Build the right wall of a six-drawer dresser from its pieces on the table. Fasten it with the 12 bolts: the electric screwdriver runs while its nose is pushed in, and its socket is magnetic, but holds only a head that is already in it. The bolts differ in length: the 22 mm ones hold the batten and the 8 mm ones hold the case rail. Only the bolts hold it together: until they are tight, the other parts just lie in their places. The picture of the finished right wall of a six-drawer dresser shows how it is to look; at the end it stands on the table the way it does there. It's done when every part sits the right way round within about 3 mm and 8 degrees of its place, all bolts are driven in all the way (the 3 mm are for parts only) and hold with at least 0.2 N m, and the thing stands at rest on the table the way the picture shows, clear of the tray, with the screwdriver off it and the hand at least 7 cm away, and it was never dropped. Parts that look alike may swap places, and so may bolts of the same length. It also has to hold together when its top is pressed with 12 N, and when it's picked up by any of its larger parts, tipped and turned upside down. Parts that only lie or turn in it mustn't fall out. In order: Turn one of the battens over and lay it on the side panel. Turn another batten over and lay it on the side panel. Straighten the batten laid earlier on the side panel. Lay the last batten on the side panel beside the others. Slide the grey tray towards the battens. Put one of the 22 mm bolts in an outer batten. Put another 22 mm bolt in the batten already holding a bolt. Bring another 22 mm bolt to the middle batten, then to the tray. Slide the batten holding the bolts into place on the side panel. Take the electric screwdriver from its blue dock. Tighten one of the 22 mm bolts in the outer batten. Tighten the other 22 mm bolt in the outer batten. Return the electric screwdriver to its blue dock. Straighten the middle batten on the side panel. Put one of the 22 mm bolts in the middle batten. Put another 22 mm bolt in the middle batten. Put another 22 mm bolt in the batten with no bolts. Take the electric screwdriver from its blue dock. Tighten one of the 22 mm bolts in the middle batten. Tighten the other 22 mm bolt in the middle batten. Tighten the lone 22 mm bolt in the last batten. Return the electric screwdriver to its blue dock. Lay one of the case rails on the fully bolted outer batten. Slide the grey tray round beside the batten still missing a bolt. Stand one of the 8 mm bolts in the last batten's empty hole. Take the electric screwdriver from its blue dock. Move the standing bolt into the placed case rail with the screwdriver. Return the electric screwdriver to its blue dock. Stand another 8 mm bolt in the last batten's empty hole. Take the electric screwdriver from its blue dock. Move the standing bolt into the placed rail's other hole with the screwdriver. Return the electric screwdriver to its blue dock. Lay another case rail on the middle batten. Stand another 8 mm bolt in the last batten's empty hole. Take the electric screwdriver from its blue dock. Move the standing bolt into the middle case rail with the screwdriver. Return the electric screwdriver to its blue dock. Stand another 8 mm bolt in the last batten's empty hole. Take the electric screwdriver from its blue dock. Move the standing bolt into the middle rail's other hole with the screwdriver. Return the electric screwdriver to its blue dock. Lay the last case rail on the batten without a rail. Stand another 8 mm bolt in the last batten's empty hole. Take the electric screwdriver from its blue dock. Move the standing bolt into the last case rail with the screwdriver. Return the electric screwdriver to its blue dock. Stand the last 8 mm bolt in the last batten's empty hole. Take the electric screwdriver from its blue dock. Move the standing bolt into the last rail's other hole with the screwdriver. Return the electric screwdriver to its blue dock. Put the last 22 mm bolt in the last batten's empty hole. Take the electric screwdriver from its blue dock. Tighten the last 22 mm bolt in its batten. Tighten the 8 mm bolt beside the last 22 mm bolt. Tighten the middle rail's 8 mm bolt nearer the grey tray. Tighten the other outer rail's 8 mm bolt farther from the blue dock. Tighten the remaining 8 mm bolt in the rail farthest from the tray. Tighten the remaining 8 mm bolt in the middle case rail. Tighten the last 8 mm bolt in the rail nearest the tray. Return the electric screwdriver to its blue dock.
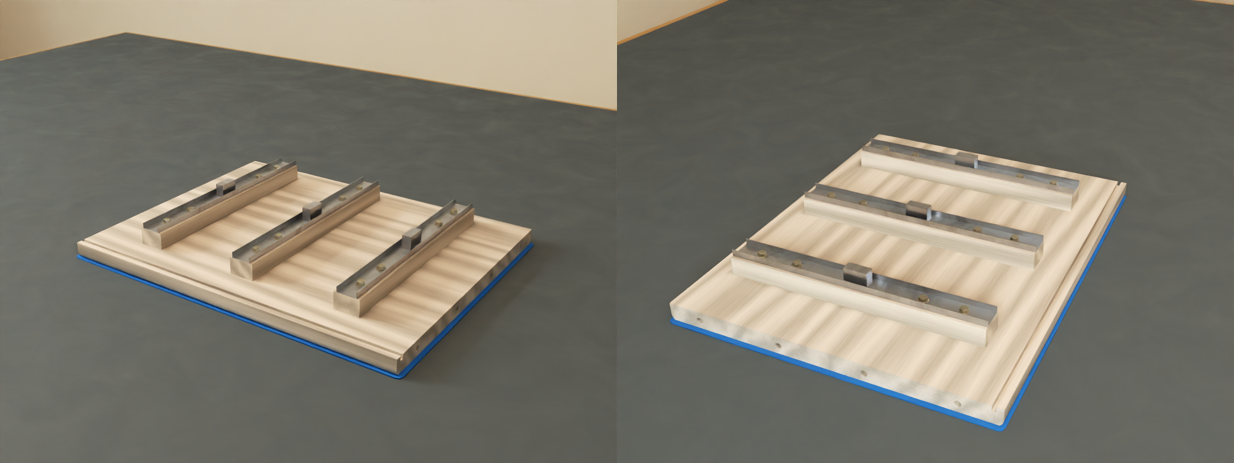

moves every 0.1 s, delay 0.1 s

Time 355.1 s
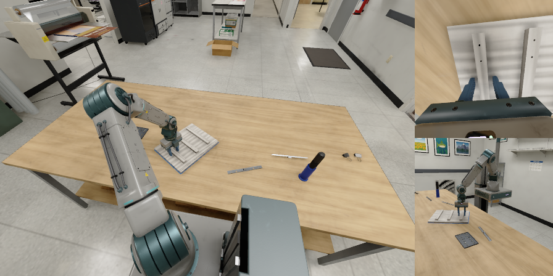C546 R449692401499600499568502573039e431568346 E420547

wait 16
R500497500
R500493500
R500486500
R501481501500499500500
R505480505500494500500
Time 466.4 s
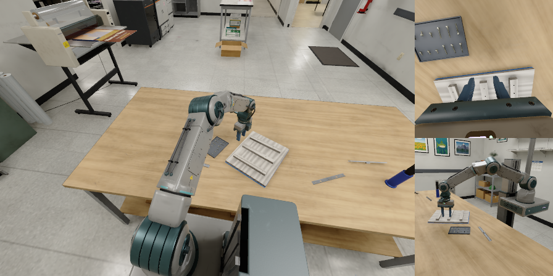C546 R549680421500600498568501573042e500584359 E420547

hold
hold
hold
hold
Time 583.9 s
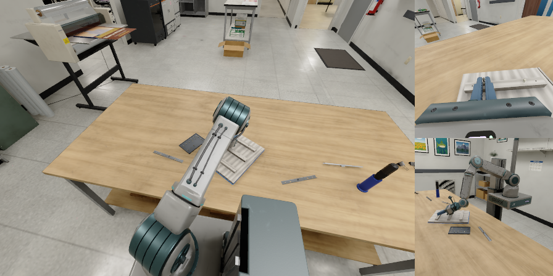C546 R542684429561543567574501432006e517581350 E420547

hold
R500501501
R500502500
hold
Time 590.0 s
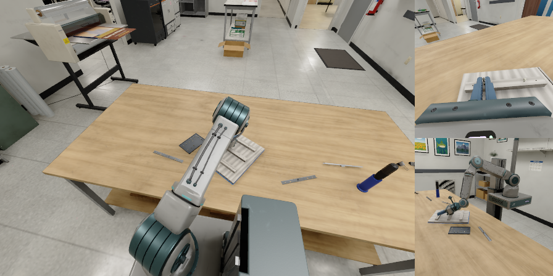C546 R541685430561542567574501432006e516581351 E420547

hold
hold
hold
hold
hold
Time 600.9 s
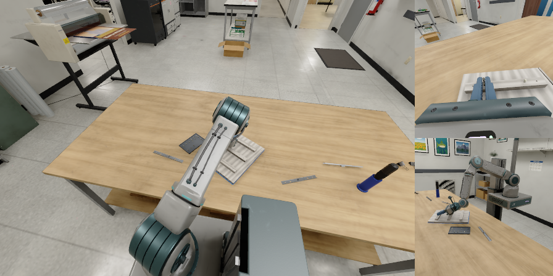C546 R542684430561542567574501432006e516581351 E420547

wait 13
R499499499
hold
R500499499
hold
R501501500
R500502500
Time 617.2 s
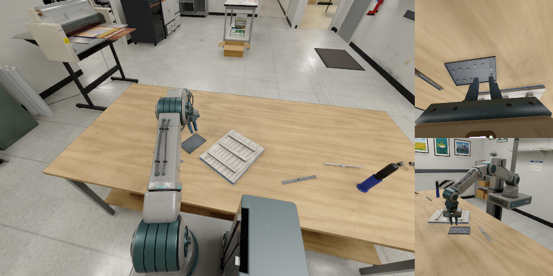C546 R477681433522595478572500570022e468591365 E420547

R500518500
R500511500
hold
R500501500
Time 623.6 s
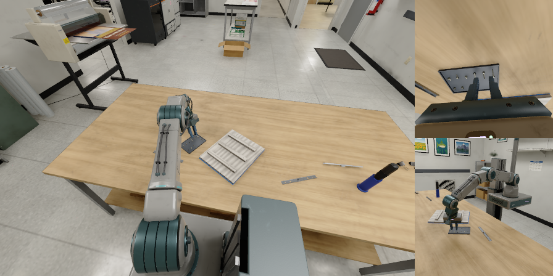C546 R477689433523594476571501571022e466598367 E420547

R500502500
R500504500
R499504500
R499504500500500499500
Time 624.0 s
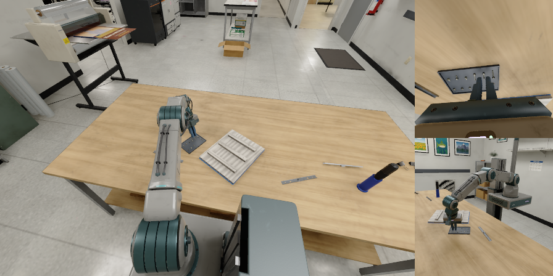C546 R477690433523594476571501571008e466599367 E420547

R499504500
R499504501
R500504501
R500504500
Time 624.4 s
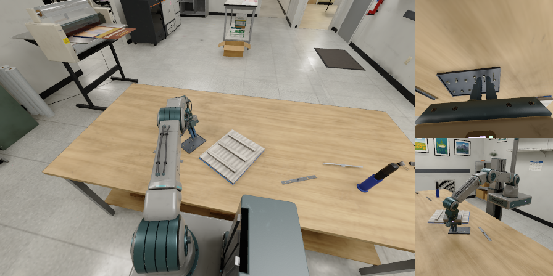C546 R477692434524594476571500571008e466601367 E420547

R500505499
R500504500
R501503500
R501502500
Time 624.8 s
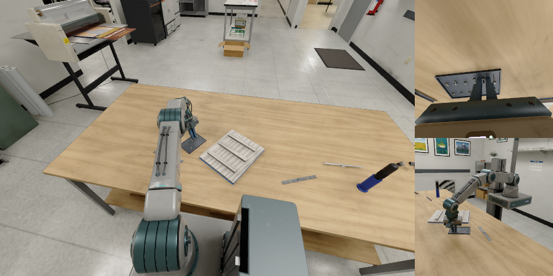C546 R477694434524594476571500571008e466602368 E420547

hold
R500502500
R500502500
R500500500
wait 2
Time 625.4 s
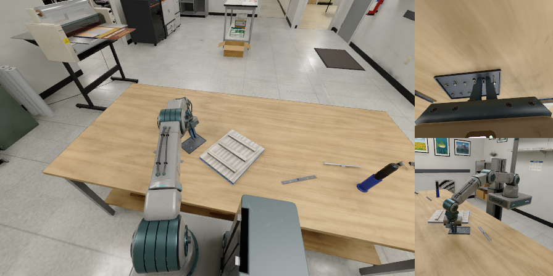C546 R477694434524594476571500571008e466603368 E420547

hold
hold
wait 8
R500500500500500500492
hold
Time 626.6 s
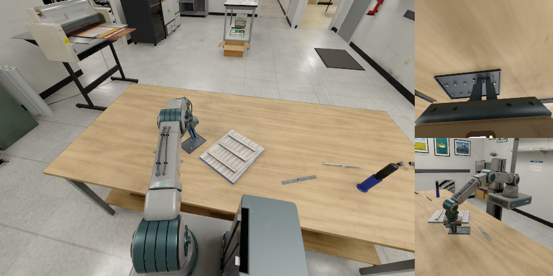C546 R477694434524594476571500571006e466602368 E420547

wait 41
R500498500
R500495500
R500490500
R499485499
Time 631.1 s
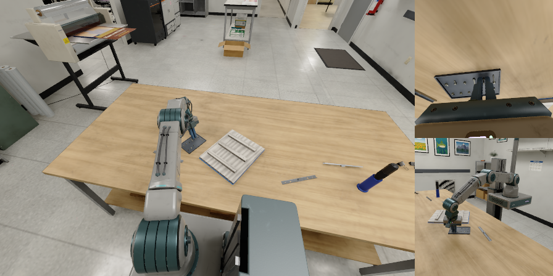C546 R477693434524594476571500571006e466602368 E420547

R502482498503502502500
R507481495508505505500
R515484491515509510500
R520487486520513514500
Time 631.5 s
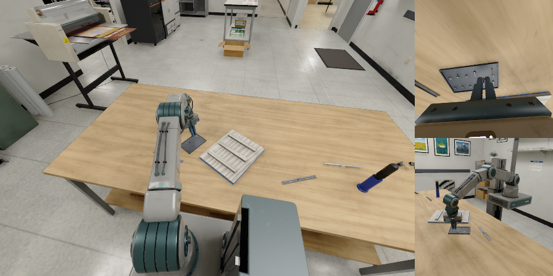C546 R478687433521596479573499569006e468592366 E420547

R524489482524517516500
R528491479526519517500
R531493476526521518500
R534494474525523517500
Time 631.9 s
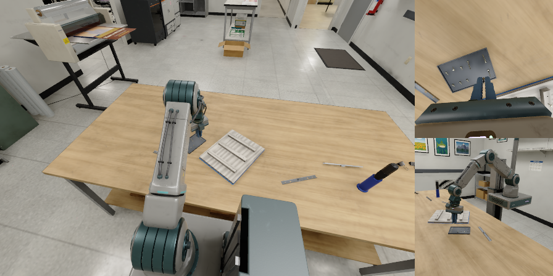C546 R489682425496599514588497547006e489562351 E420547

R536493473523524515500
R536493471521524513500
R538493469520525511500
R541494467519528508500e572507448
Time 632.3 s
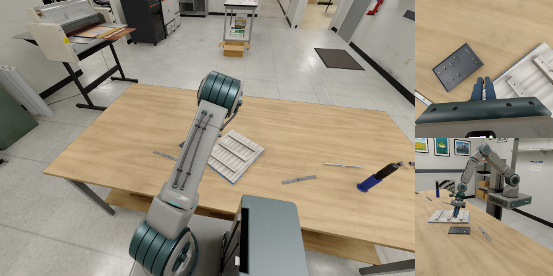C546 R503680414487588546599506515006e518557333 E420547

R542493467519530504500
R542493468518531499500e537509466
R541494469517532495500
R538496471516532490500
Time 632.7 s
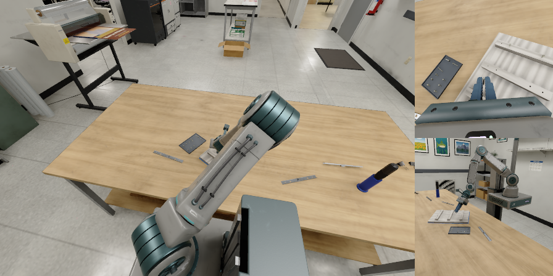C546 R517677402505574567598511481005e534559320 E420547

R534497473515531486500
R529500475514527484500
R522505480511522485500
R515511486508516489500
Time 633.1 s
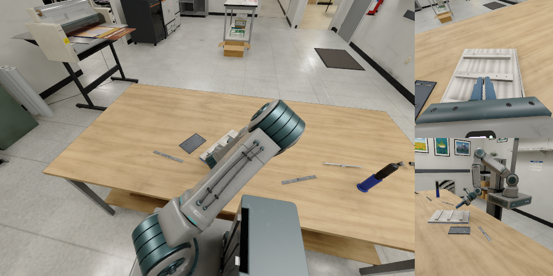C546 R533676390548552570581504441006e538569324 E420547

R509515493505510492500
R504515497
R501511499
hold
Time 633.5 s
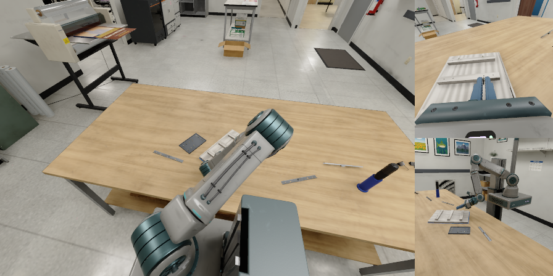C546 R536681387561543566573500432006e539579330 E420547

hold
hold
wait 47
R501500501
R502500503
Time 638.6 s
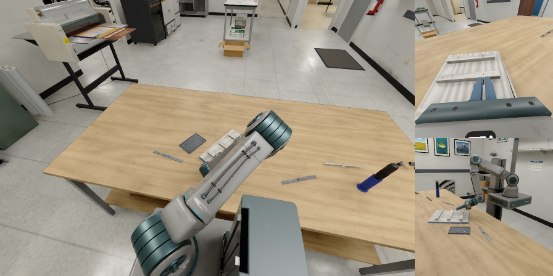C546 R536682387561543566573500432006e539579331 E420547

R503500505
R503500505
R504501505
R504501504
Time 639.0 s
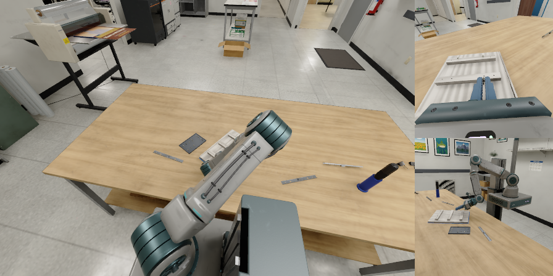C546 R537682389561543566573500432006e539579331 E420547

R504501505
R504500505
R504499505
R503499504
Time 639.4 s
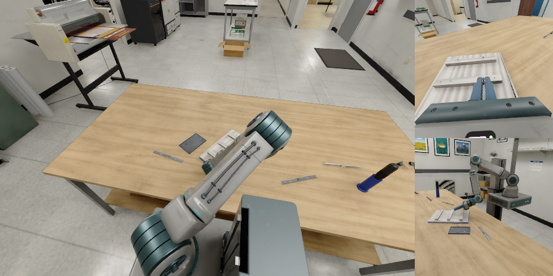C546 R539682391561543566573500432006e539579331 E420547

R503499504
R503500504
R504500504
R504501504
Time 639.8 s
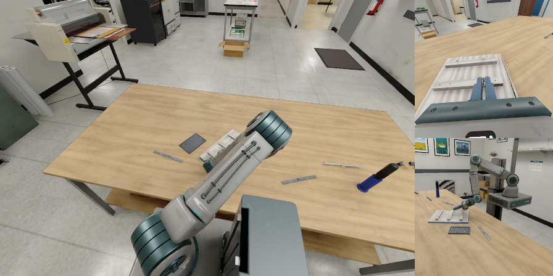C546 R540682393561543566573500432006e539579330 E420547

R504500504
R504500504
R504500504
R504500505
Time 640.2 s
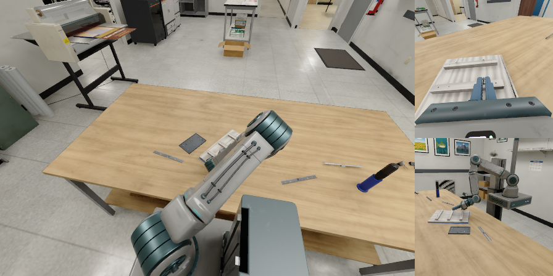C546 R542682394561543566573500432006e539579330 E420547

R503501504
R502502502
R501503500
R500503500
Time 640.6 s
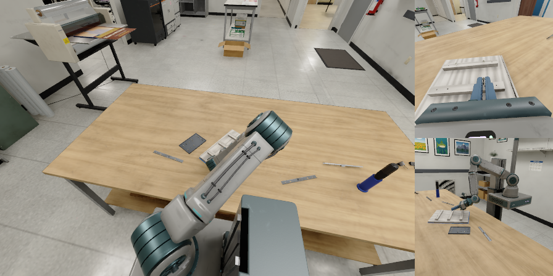C546 R543683395561543566574500432006e539579331 E420547

R500503500
R500503499
R500503499
hold
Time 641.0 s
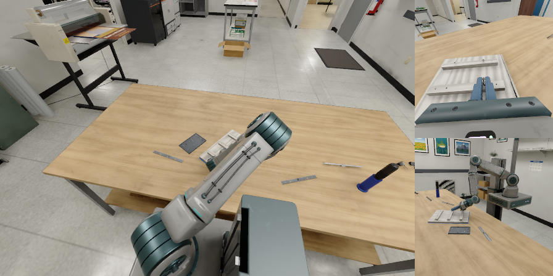C546 R543684395561543566574500432006e540580331 E420547

R499502500
R499502500
R499503500
R500500500
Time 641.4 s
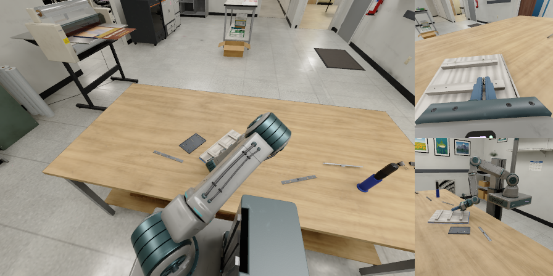C546 R543684395561543567573500432006e540581331 E420547

hold
hold
hold
hold
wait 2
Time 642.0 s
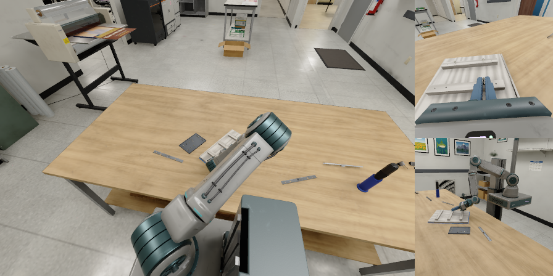C546 R543684395561543566573500432006e540581331 E420547

hold
hold
hold
hold
hold
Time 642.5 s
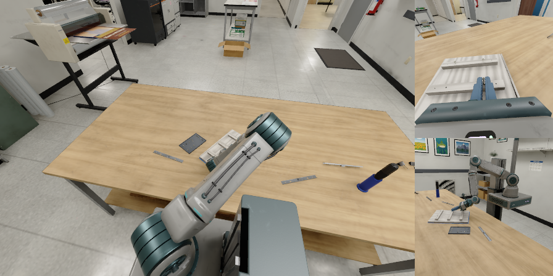C546 R543684395561543566573500432006e540581331 E420547

hold
hold
hold
hold
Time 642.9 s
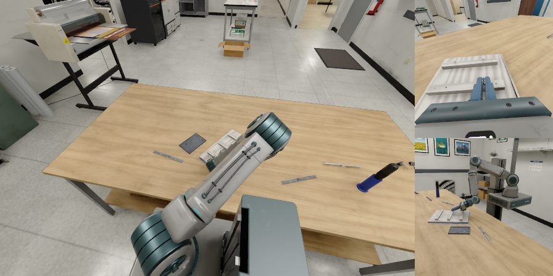C546 R543684395561543567574500432006e540581331 E420547

hold
R500499500
hold
R500499500
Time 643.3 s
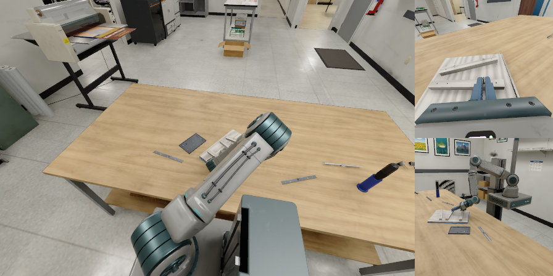C546 R543684395561543566573500432006e540581331 E420547

hold
R500500500
R500501500
R500502500
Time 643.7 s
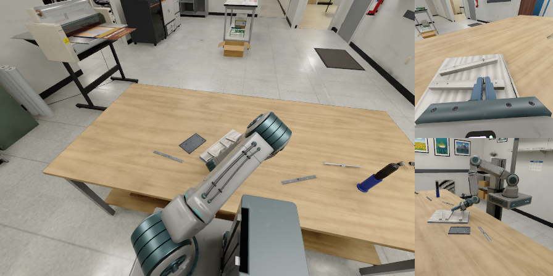C546 R543684395561543566573500432006e540581331 E420547

R500502500
R500502500
R500503500
R500500500
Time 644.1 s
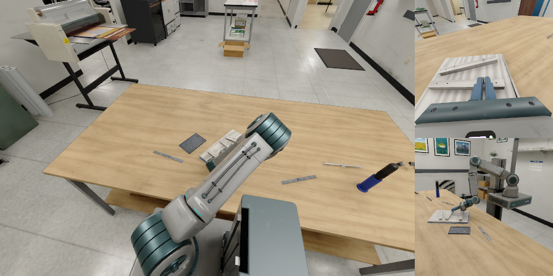C546 R543684395561543567573500432006e540581332 E420547

hold
hold
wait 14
R500499500
hold
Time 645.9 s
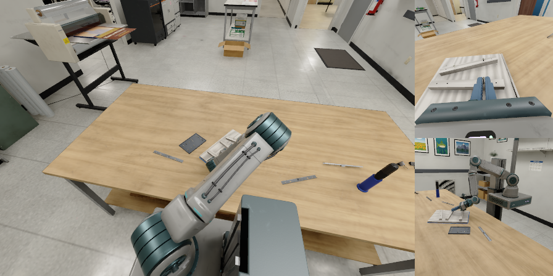C546 R543684395561543566573500432006e540581331 E420547

hold
hold
R500501500
R500502500
R500502500
